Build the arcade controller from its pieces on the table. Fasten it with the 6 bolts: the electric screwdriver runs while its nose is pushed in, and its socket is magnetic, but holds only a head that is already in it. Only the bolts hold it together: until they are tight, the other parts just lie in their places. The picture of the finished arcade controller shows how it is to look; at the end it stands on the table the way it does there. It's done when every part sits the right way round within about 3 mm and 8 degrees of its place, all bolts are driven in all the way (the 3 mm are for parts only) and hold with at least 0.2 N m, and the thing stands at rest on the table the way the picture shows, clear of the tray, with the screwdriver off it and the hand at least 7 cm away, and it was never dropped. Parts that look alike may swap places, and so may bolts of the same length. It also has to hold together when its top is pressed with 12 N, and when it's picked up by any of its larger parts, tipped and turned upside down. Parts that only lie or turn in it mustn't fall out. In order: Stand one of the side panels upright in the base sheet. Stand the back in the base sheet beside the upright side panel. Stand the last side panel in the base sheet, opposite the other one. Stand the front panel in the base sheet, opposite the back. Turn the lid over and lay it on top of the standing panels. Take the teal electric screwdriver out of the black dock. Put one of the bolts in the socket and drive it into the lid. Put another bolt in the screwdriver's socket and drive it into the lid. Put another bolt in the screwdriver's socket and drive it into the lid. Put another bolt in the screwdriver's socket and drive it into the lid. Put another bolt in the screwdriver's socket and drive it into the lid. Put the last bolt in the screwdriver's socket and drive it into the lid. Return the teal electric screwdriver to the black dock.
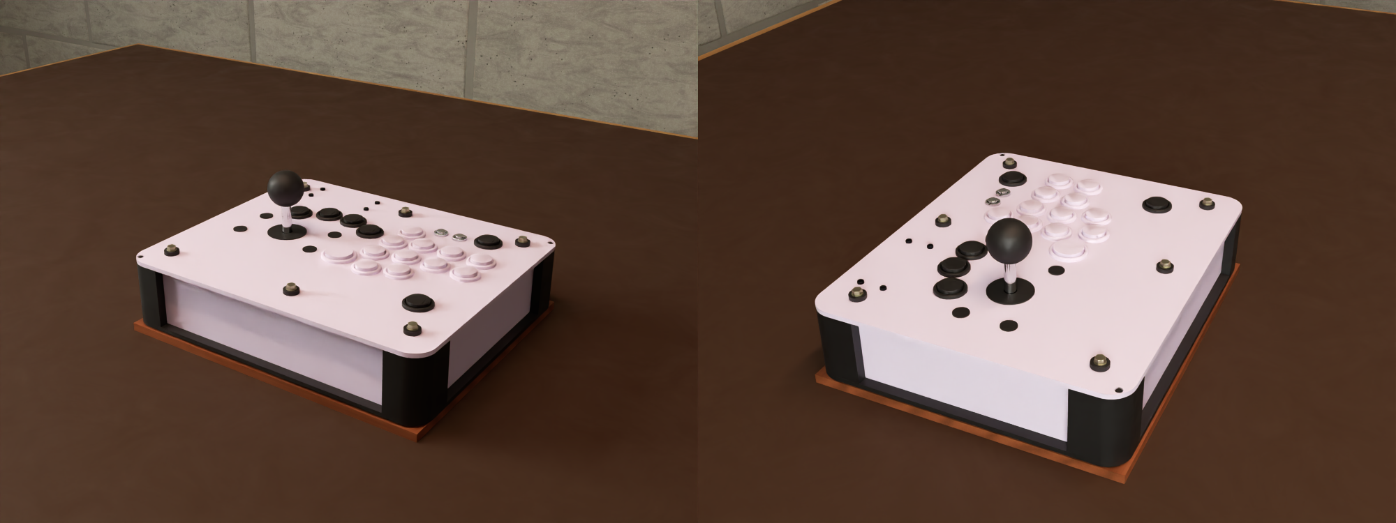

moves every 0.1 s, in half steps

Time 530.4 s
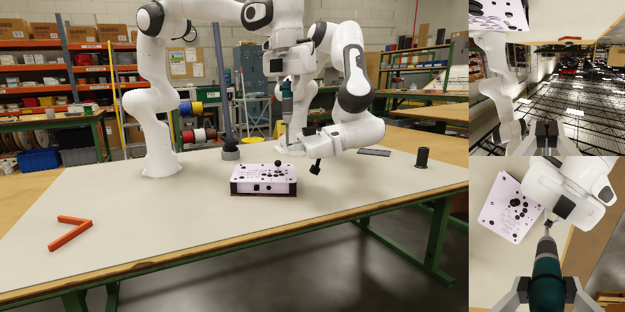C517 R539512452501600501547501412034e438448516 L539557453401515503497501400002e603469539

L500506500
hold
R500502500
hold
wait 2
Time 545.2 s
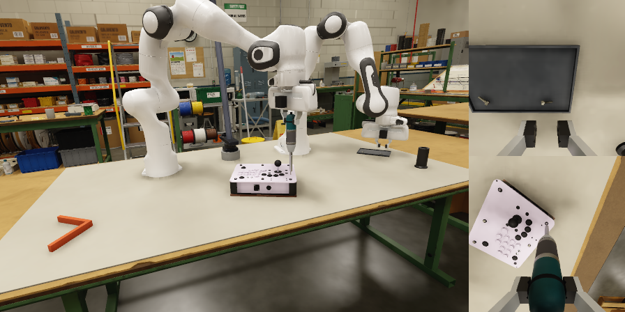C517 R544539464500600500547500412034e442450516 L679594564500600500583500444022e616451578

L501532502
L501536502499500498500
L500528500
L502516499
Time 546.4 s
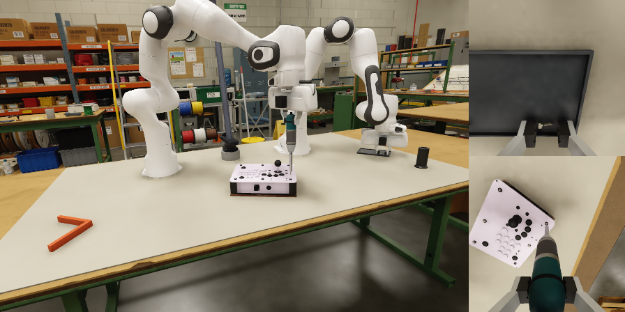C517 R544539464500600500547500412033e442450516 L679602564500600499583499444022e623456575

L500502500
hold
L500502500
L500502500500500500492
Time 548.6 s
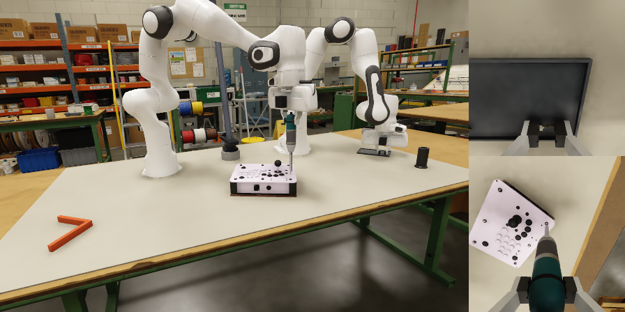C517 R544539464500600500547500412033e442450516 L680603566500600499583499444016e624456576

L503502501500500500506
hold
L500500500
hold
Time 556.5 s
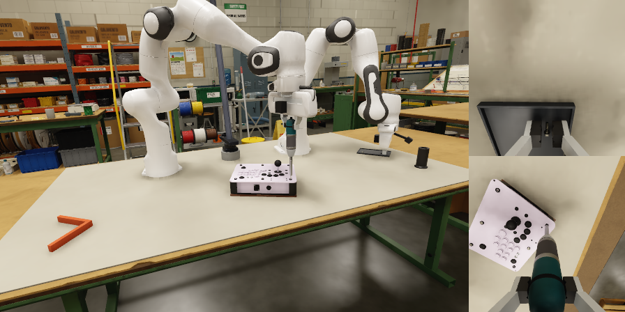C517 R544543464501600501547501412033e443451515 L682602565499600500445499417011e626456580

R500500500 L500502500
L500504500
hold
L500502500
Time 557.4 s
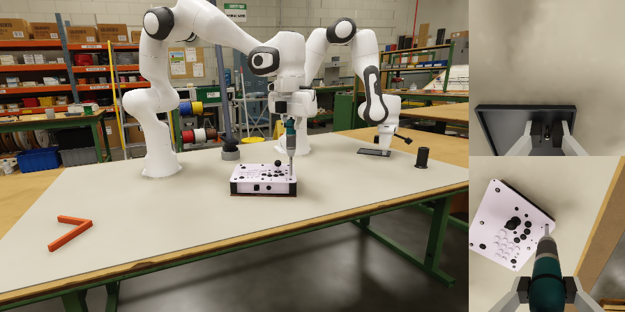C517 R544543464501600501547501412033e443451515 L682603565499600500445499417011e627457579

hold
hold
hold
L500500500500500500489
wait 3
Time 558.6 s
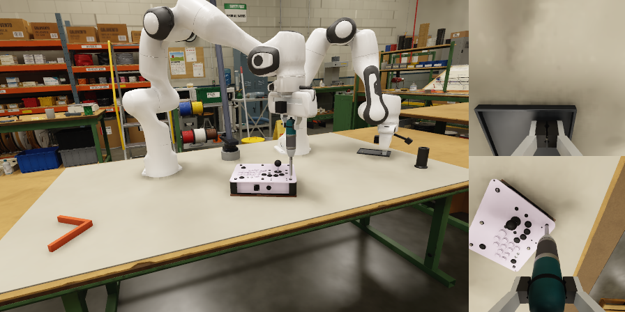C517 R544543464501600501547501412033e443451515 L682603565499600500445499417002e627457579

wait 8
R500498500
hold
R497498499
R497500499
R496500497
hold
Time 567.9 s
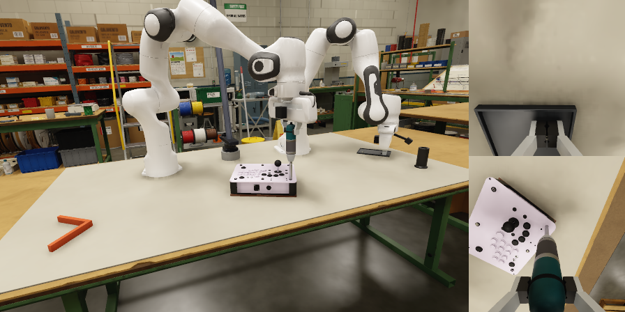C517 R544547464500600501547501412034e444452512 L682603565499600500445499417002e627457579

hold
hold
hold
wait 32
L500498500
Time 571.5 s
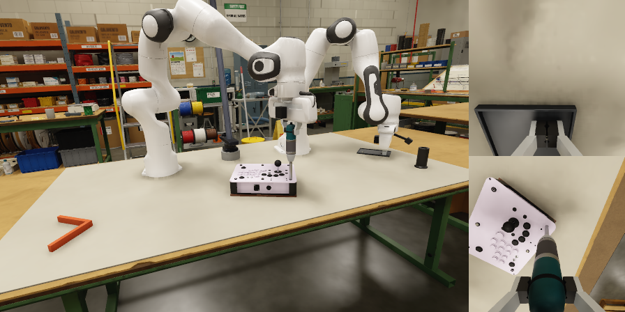C517 R544547464500600501547501412034e443453511 L682603565499600500445499417002e627457579

R498506501 L498488501
R498494501 L497474499e481482512
R497476499 L492454493501500502500
R497458495 L483442484501498506500
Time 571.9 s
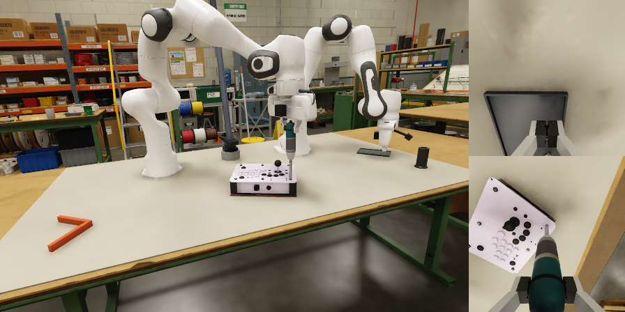C517 R544545464501600501547501412034e442452511 L681596564498600500445499417002e622453581

R494428483 L457448463502496513500
R491412473 L431466447503492521500
R487404464 L421478434505492524500
R487406464 L420484433504492527500
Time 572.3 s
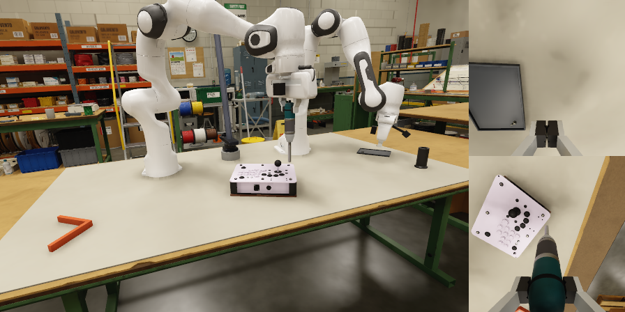C517 R542526458501600501547501412034e439449514 L667589553485599502450494413002e611447581

R488414466 L420486433504492527500
R490428471 L422484436503490525500
R491450478 L423482433503490525500
R493470486 L422482432504492527500
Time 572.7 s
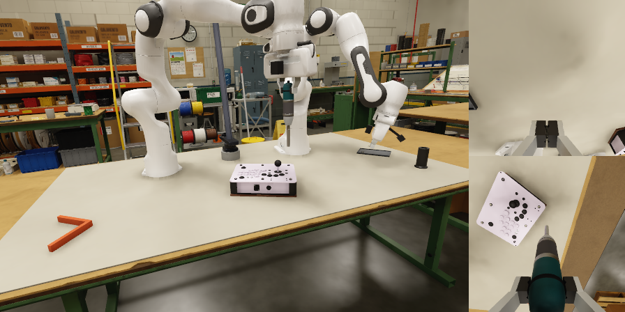C517 R540513453501600501547501412034e437448514 L650585539467594504458489410002e606446579

R496492493 L420482433504492527500
R499504498 L420482433502492526500
R500508500 L417484432502492526500
L419484431503492525500
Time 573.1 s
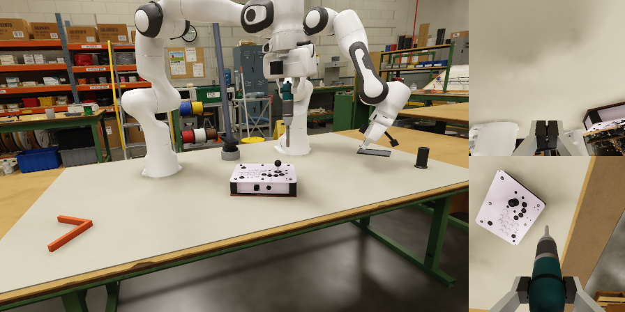C517 R539514452501600501547501412034e437448514 L635582527453588504465485407002e603446576

R500498500 L419482431506492526500
L421482430506492526500
L421484430503492525500
L421486430503492525500
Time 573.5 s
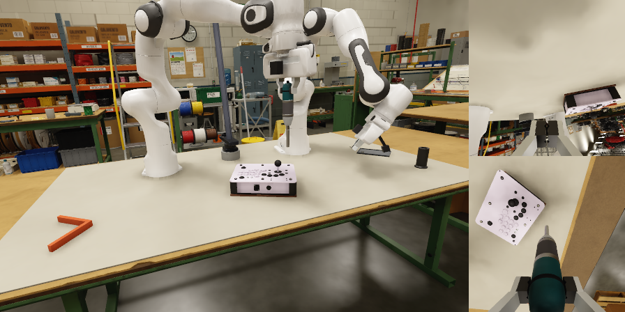C517 R539514452501600501547501412034e437448514 L616578510436577504475484405002e603447571

L421486430506492526500
L418486429506492526500
L418484429506492526500e516520470
L421484430506494526500
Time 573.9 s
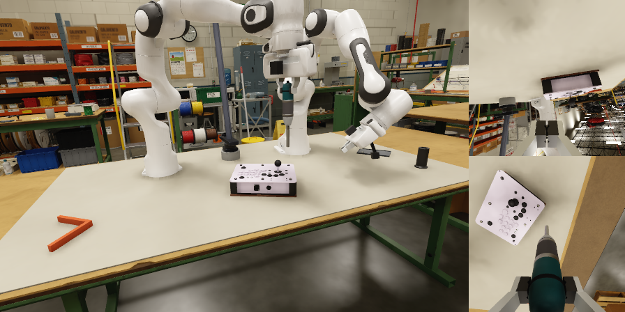C517 R539514452501600501547501412034e437448514 L599575495424564504482486403002e605450565

L423484433508494525500
L422482436508494525500
L422482436508494525500
L423482433506494526500
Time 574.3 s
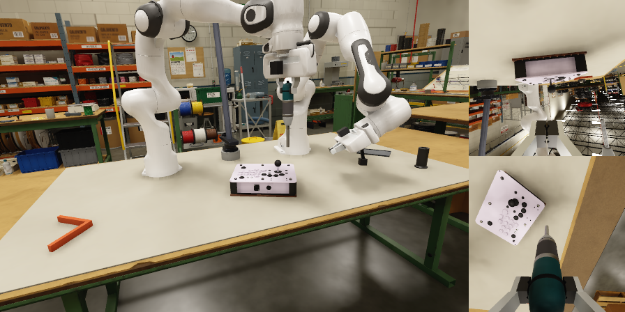C517 R539514452501600501547501412034e437448514 L583571482414550505488490401002e607455558

L422486432508494525500
L423486431509492527500
L423484431509492527500
L422482432508494525500
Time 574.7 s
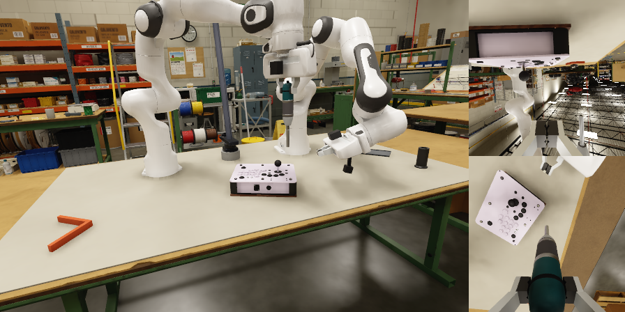C517 R539514452501600501547501412034e437448514 L569568469407535504493494400002e609463549

L419482431508494525500
L420484433508494525500
L425486443506494521500
L430488459504494516500
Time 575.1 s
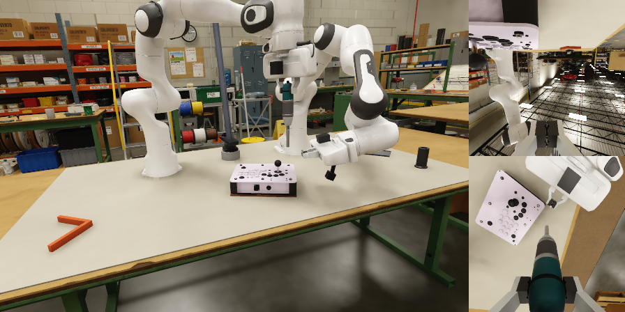C517 R539514452501600501547501412034e437448514 L550564455402518503497500400002e609471540

L437492477
L446498491502498504500
L461500497501498502500
L475500499
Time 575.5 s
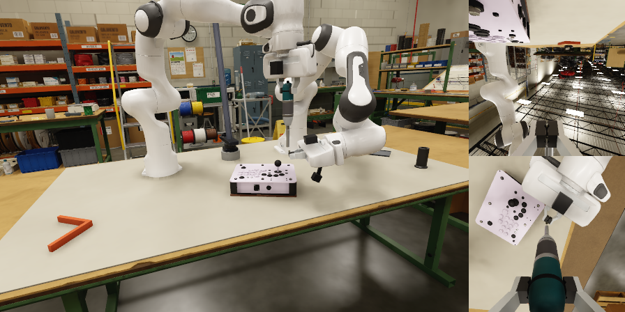C517 R539514452501600501547501412034e437448514 L540564453401515502498501400002e606473537

hold
L496500500
hold
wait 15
L500498500503500501500
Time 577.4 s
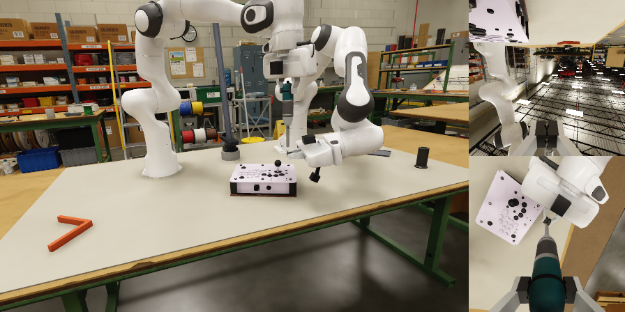C517 R539514452501600501547501412033e437448514 L539564453401515502498500400002e606473537

L500498500506500499500
L500496500513500498500
L500494500518500500500
L502494499521500501500
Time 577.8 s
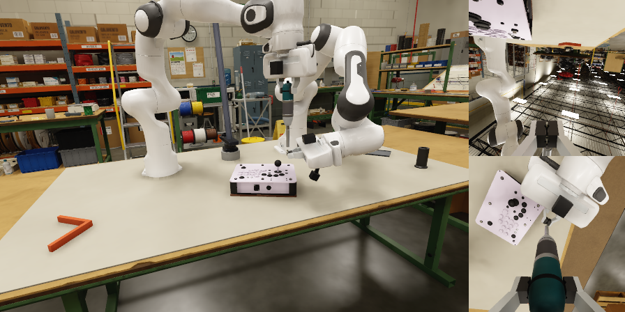C517 R539514452501600501547501412033e437448514 L539563453401515503499509400002e605473537

L502492499521502501500
L500492500518502500500
L499494498515500499500
L500496500512500501500
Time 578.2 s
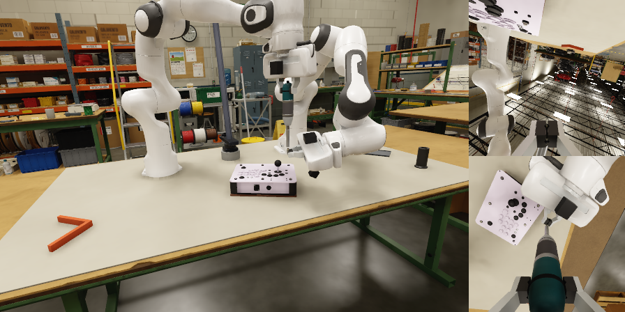C517 R539514452501600501547501412033e437448514 L539561453401515505498522402002e605473537

L500494500
L500496500503500501500
L500494500
L500494500
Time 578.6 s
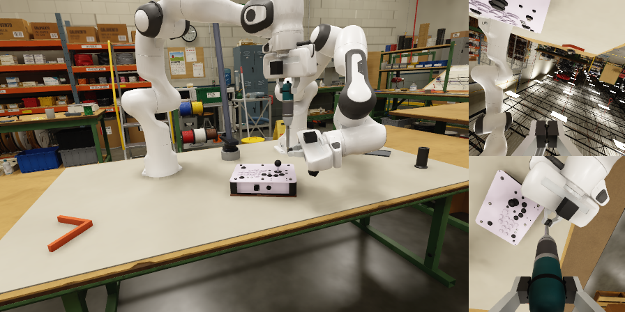C517 R539514452501600501547501412033e437448514 L539561453401514506498526404002e605473537

L501496502
L500496504
hold
L499498503496500500500
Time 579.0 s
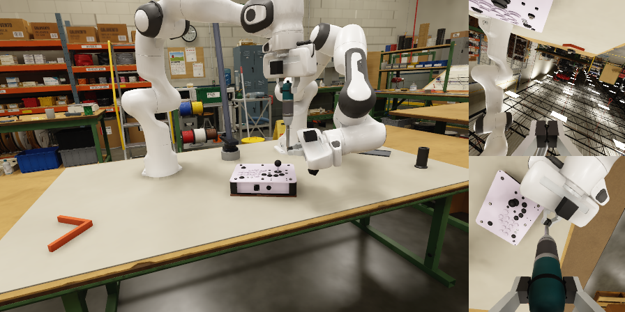C517 R539513452501600501547501412033e437448514 L539560453401514506498526404002e605472538

L500498500491500500500
L500498500487500500500
L499498498482500500500
L499500498480500501500
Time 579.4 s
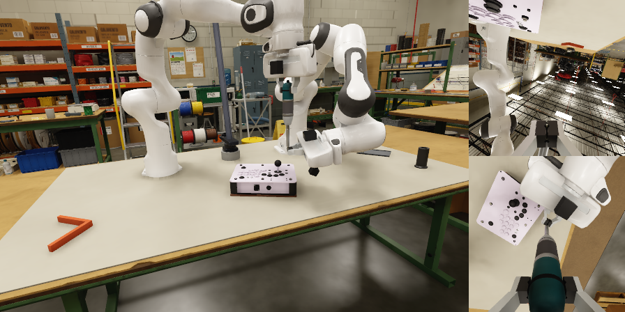C517 R539513452501600502547501412033e437448514 L539560453401515504498517401002e605471538

L498498496480500501500
L500498496482500500500
L498498496485500501500
L499498498489500501500
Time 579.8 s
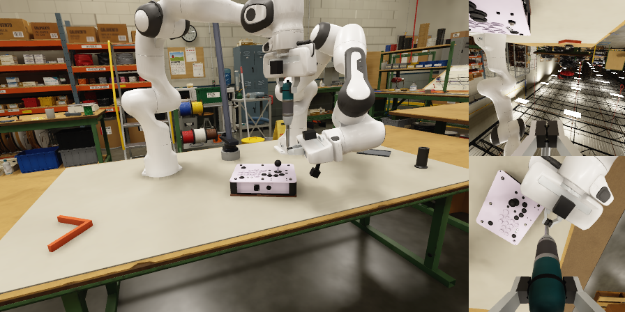C517 R539513452501600501547501412033e437448514 L539560452401515503498503400002e605471538

L499498498494500501500
L502494499
L502488499498500501500e507498505
L500486500
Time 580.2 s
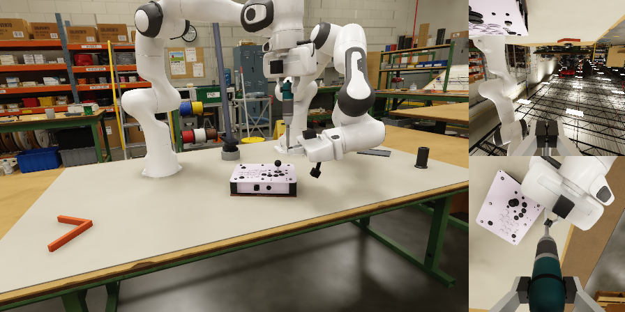C517 R539513452501600501547501412033e437448514 L539559452401515502498501400002e606471539

L500486500
hold
hold
hold
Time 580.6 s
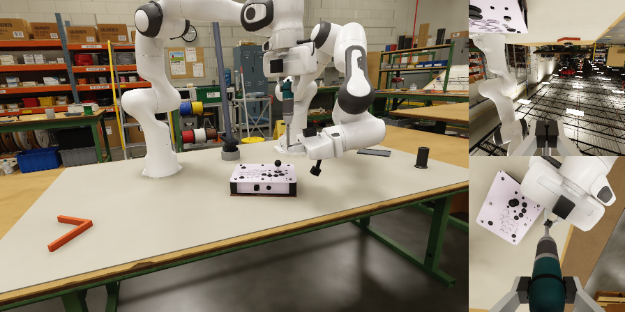C517 R539513452501600501547501412034e437448514 L539558452401515502498500400002e606470539

hold
L500502500
L500506500
hold
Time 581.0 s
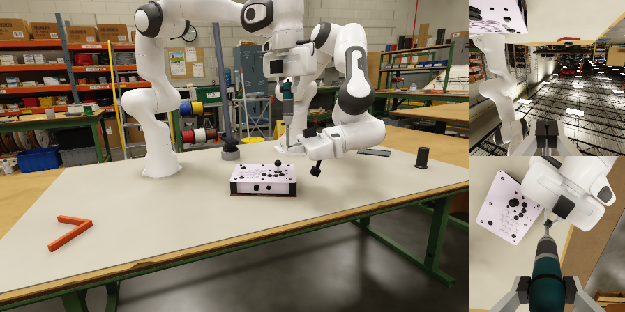C517 R539513452501600501547501412033e437448514 L539558452401515502498500400002e606471539

L500502500
hold
hold
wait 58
L500500500500500500515
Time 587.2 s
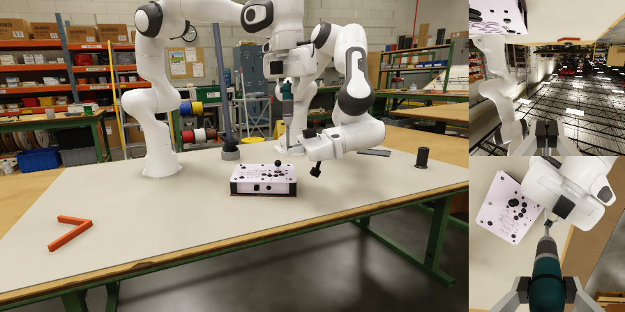C517 R539514452501600501547501412033e437448514 L539559452401515502498500400002e606471539

hold
hold
hold
L503500501
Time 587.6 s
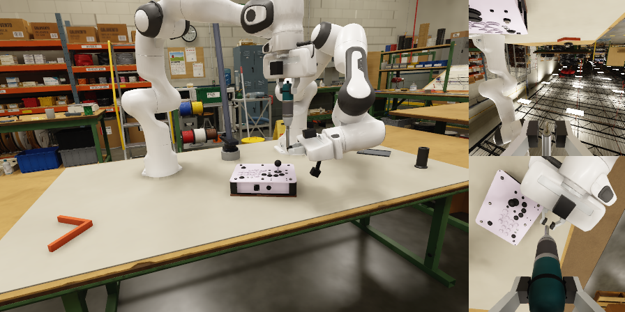C517 R539514452501600501547501412033e437448514 L539559452401515502498500400017e606471539

L513498500
R498498501 L529498499
R489502505 L551496504504500500500
R477508512 L569498513508498498497
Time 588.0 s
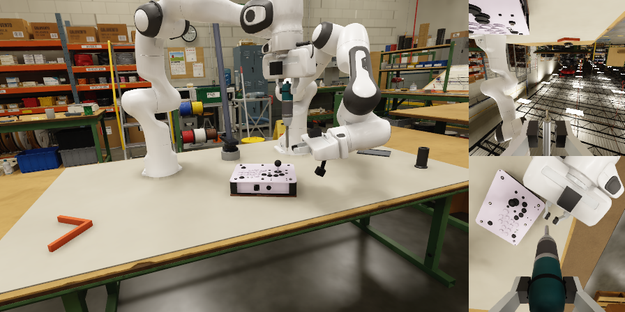C517 R538514452501600501547501412033e436448515 L545558453401515502498501400017e608471540

R458518519 L585502527516496496507
R438526528 L588508543527496496500
R423532534 L590510547530496494500
R416536537 L588510548530496494496
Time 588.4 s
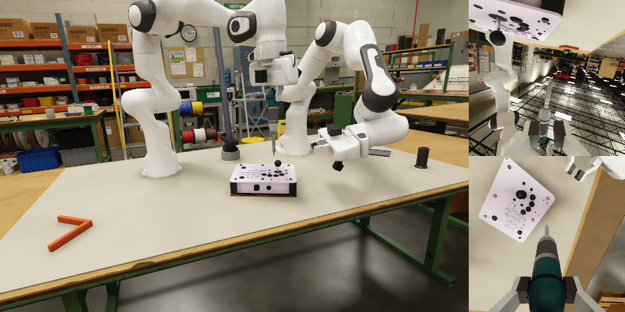C517 R526520458501600501547500412033e428443524 L564559460402518501502518402014e612467546

R412540539 L589512550531494491500
R413540536 L592514551530494489500
R416540537 L590512551530494488500
R420540537 L591514553531492487500
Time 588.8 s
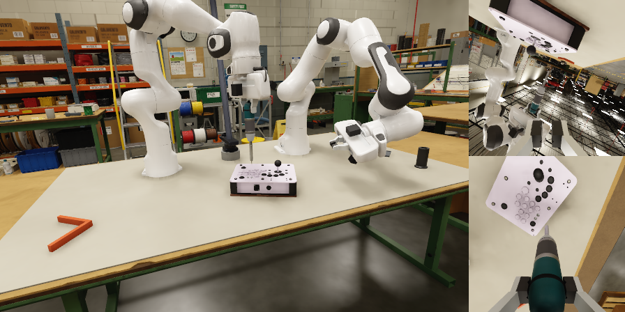C517 R508529466501600501547500412033e419439537 L583562471403525501509540409010e614463551

R433534531 L588512552530492485500
R449528523 L587514551530492485500
R469524513 L587512553530490483500
R486520507 L586514558531490480500
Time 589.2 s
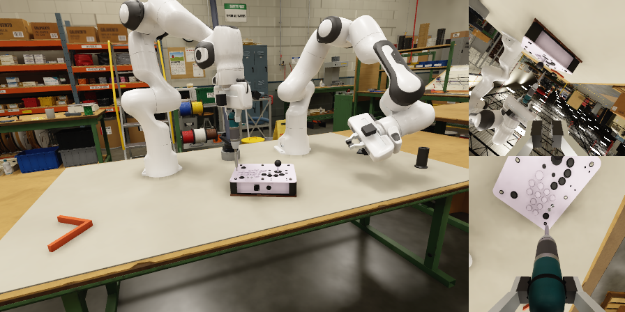C517 R496536471501600501547500412033e413439544 L602565482406535501521558421010e615460557

R495516503 L580516563529488477500
R498512501 L569520568529486477500
R500506500 L560520577528486475500
L553524585528486475500
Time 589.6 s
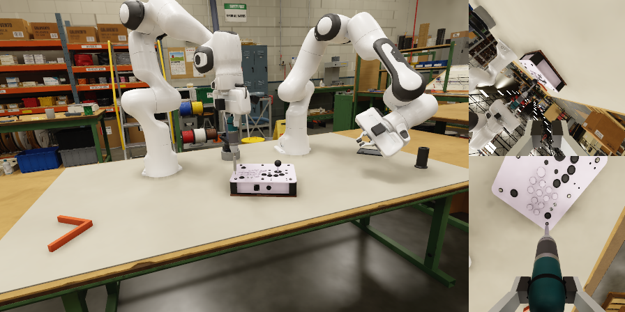C517 R496539471501600501547501412033e414439543 L617569497413550500539568438010e613455563

L548528588525484474500
L546530589524482472500
L548528588525482470500
L550526587524480468500
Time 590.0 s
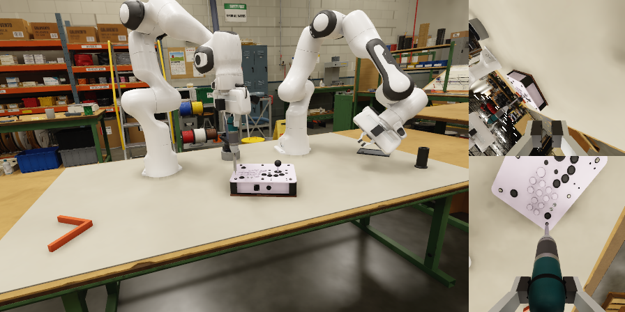C517 R496539471501600501547501412033e414439543 L628574516425566500560568458010e609450570

L549526590522478467500
L548526592520478468500
L547526591519478466500
L548526588518476464500
